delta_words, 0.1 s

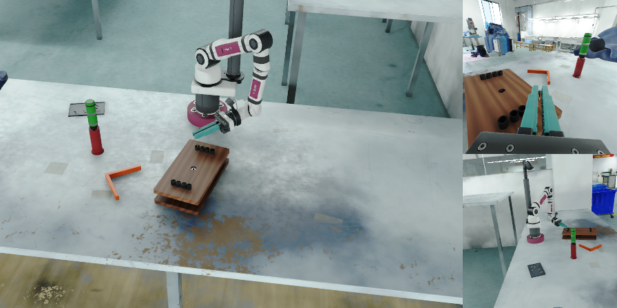R -84 1073 1480, -85 19 -49, -49 5 87, 6. Camera 1191, 2 62 79, 100 -4 0

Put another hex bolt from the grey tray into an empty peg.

R right 14 down 2 near 10 ccw 1 close 6
